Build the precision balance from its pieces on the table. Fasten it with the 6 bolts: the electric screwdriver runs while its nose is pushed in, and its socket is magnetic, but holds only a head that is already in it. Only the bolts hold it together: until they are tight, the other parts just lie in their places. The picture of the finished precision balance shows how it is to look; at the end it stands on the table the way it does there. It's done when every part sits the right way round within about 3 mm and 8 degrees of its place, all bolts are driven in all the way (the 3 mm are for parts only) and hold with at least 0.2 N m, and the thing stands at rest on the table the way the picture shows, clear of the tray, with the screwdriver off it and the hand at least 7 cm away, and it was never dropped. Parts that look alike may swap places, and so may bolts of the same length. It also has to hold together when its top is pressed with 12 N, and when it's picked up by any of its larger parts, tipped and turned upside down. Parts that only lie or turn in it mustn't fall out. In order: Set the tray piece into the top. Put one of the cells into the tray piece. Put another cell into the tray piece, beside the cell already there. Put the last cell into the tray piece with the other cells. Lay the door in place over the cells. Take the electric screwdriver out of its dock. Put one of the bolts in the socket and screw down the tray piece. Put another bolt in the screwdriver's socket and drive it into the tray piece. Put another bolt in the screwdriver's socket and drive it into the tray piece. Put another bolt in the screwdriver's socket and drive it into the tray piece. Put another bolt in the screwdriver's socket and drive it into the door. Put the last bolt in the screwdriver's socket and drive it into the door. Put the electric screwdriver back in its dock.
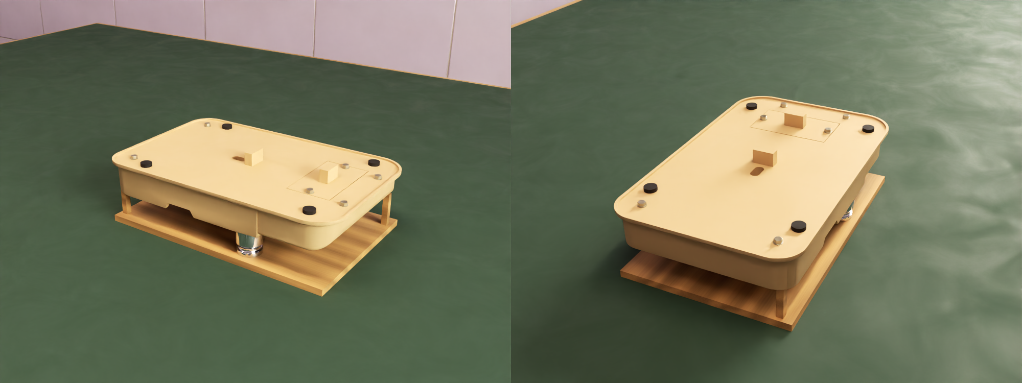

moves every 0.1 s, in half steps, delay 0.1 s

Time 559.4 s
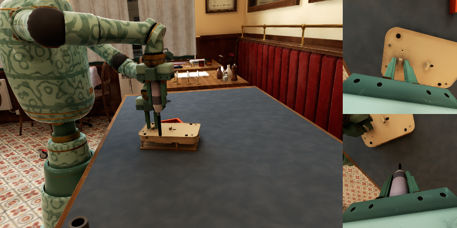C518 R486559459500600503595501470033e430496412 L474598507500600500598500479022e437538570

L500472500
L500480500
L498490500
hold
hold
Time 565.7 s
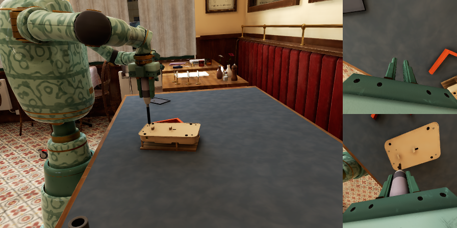C518 R472564500500600502595500470033e449498431 L466589609500600499545499411018e411539652

L487520606500524500503
L485518605502524500500
L485518609502524500500
L487522608500526500496
L489528606500528498500e467484516
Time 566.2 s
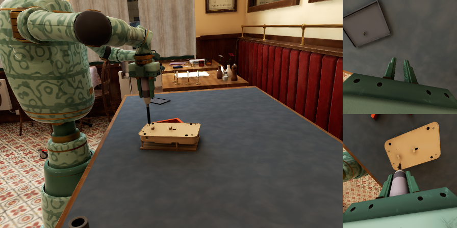C518 R472563500500600502595500470033e449498431 L463594638500600500524500403021e397532662

L491534602500528498500
L490542594502526500500
L490542584502522500500
L495538566500516498500
L498536548500512498500
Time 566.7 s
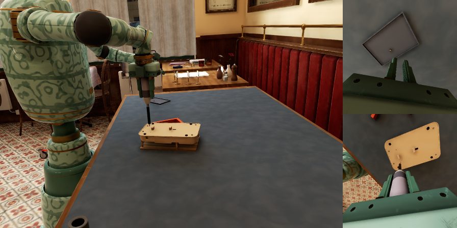C518 R472564500500600502595500470033e449498431 L461604662500600499503499400017e391530665

L498532534
L499522520502502500500
hold
hold
hold
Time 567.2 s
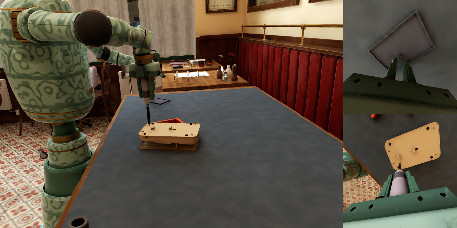C518 R472564500500600502595500470033e449498431 L460611670500600500497500400017e392533663

hold
hold
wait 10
L500500500500500500492
L500502502
L500506502500502500500
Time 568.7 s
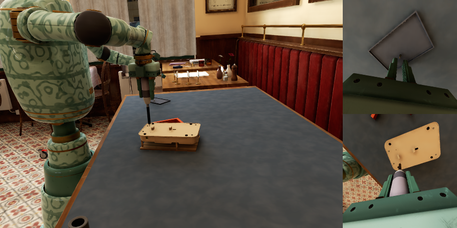C518 R472563500500600502595500470033e449498431 L461611670500600500497500400008e392533663

L502508502
L502510500
L500510500
L500508498
L500506500
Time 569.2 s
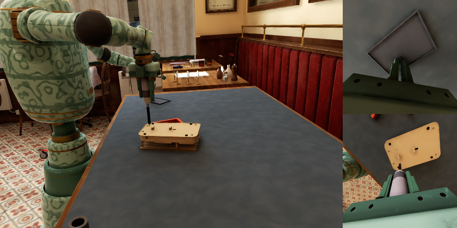C518 R472564500500600502595500470033e449498431 L461613670500600500496500400008e393534662

L500506502
hold
L500502500
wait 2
L498498500
hold
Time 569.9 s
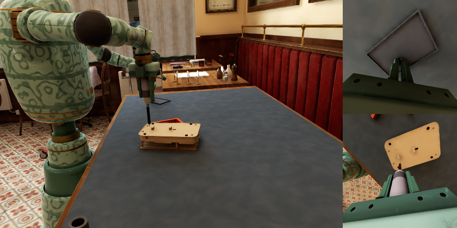C518 R472563500500600502595500470033e449498431 L461615671500600500496500400008e394535661

hold
L500500500
hold
hold
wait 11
R500500500 L500498500500500500503
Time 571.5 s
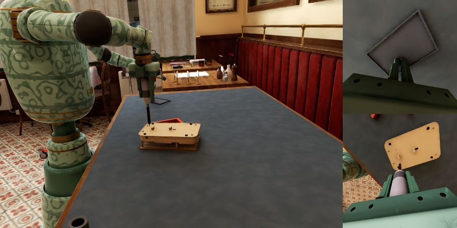C518 R472563500500600502595500470033e449498431 L461615671500600500496500400008e394535661

R500506500 L500498500500500500503
R502512500 L498500500500500500490
R502516500 L498500500
R500516500
R500514500
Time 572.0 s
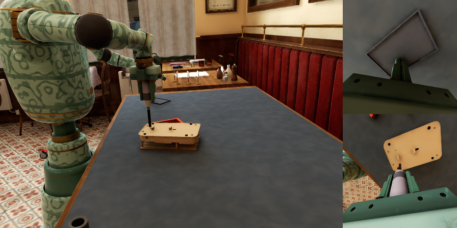C518 R473567500500600502595500470033e449500431 L461615671500600500496500400002e394535661

R500512500
R500508500
R498504500
L500498498
L500494498
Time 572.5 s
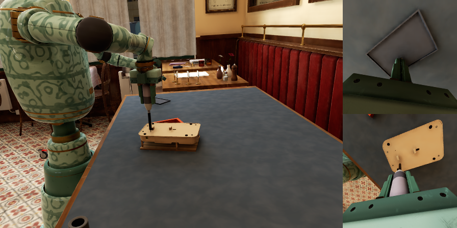C518 R473570500500600502595500470033e449502432 L461615671500600500496500400002e394535661

L498486498
L496478500
L498474500
L500478498
L500488500
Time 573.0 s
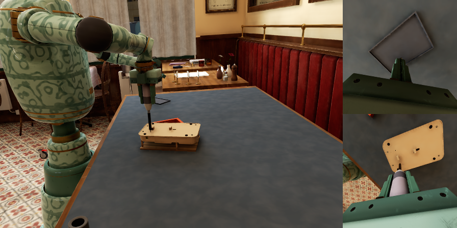C518 R473570500500600502595500470033e449502432 L461610670500600500496500400002e393533663

hold
hold
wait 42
R500498498
hold
R500498498
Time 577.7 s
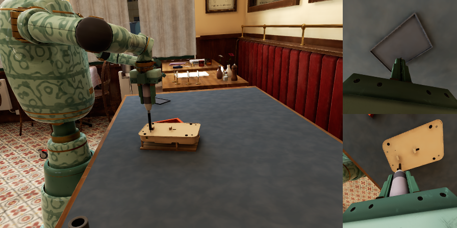C518 R473570500500600502595500470033e449502432 L461609670500600500496500400002e392532663

R500500498
hold
hold
R498498500
R498500500
hold
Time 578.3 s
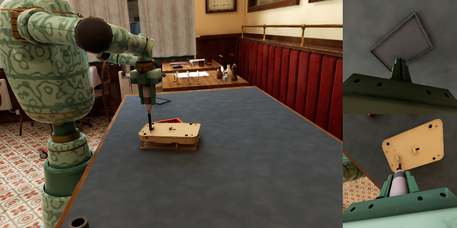C518 R473570500500600502595500470033e449502431 L461609670500600500496500400002e392532663

R500500500
hold
hold
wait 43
R498500500
R498504500
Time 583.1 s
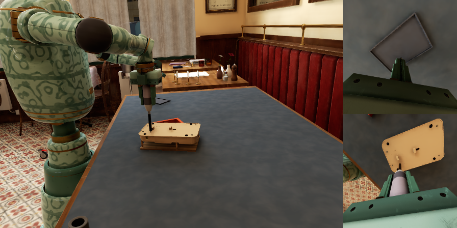C518 R473571500500600502595500470033e449502432 L461609670500600500496500400002e392532663

R498508500
R500510500
R500510500
hold
hold
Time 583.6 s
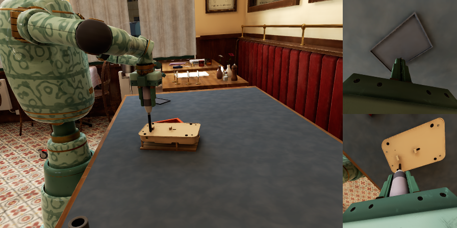C518 R473572500500600502595500470033e449503432 L461609670500600500496500400002e392532663

R500506500
R500508500
hold
hold
hold
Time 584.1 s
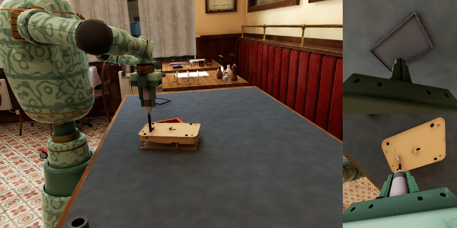C518 R473573500500600502595500470033e449503432 L461609670500600500496500400002e392532663

hold
R500508498
hold
hold
hold
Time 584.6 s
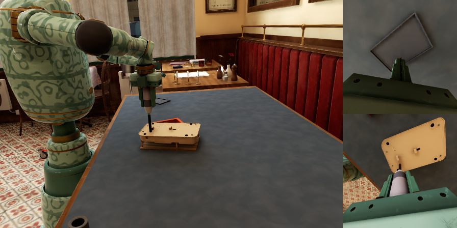C518 R473573500500600502595500470033e449504432 L461609670500600500496500400002e392532663

R500508500
hold
hold
hold
R500508500
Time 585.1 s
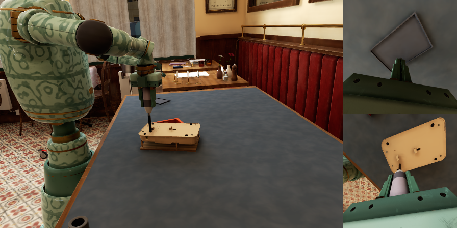C518 R473573500500600502595500470033e449504432 L461609670500600500496500400002e392532663

hold
hold
hold
hold
R500508500
